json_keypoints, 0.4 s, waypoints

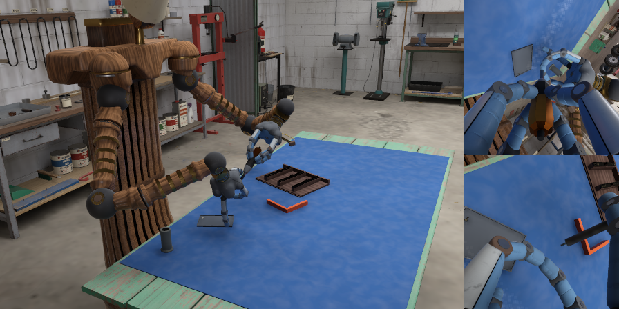R 521 -67 114, -11 63 -77, 98 17 0, 0, tips 0 -8 163, 118 0 176, 0 8 162, -119 0 175. L 543 78 243, -17 -76 -63, 93 -33 14, 25, tips 0 21 179, 21 0 178, 0 -24 179, -21 0 178. Base. Camera 1338 -1448 866, -48 81 -33, 87 50 -3
{"right": {"points": [534.6, -143.0, 206.4, 511.6, -68.7, 114.5, 531.3, -65.2, 114.5], "thumb": [0.0, -7.8, 162.6], "index": [118.4, -0.2, 175.6], "middle": [-0.3, 7.7, 162.0], "ring": [-118.8, -0.2, 175.4]}, "left": {"points": [563.8, 169.0, 318.1, 563.9, 70.7, 245.9, 522.3, 85.3, 239.6], "thumb": [0.0, 20.6, 179.2], "index": [21.3, -0.2, 178.1], "middle": [-0.2, -23.5, 179.1], "ring": [-21.0, -0.3, 178.5]}, "base": [0.0, 0.0, 0.000]}

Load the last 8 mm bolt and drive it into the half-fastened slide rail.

{"right": {"points": [508.1, -167.5, 218.3, 484.8, -104.8, 117.9, 506.6, -93.0, 123.5], "thumb": [0.0, -13.2, 163.3], "index": [145.0, -0.2, 158.7], "middle": [-0.3, 12.9, 162.7], "ring": [-145.4, -0.2, 158.5]}, "left": {"points": [582.4, 217.9, 352.8, 579.0, 132.6, 267.3, 550.1, 136.3, 269.7], "thumb": [3.0, -6.2, 162.2], "index": [-7.7, 0.0, 160.1], "middle": [-0.9, 15.6, 151.9], "ring": [8.1, -1.0, 160.4]}, "base": [0.0, 0.1, 0.000]}
